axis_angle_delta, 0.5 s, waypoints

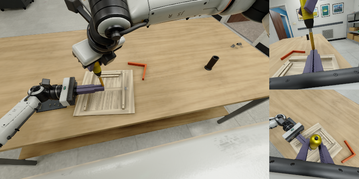R 482 66 250, 48 33 -81, 57 -82 0, 32. L 479 75 109, 0 -99 -10, -100 0 0, 2. Base. Head -12 55. Camera 141 -15 540, 56 -12 -82, -21 -98 0

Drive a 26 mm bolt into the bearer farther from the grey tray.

right position: 0.0 0.0 0.0; rotation: 0.73 -0.68 0.03 0.3; gripper: 0.0
left position: 0.0 0.0 0.0; gripper: 1.0
base: 0.0 0.0 0.0
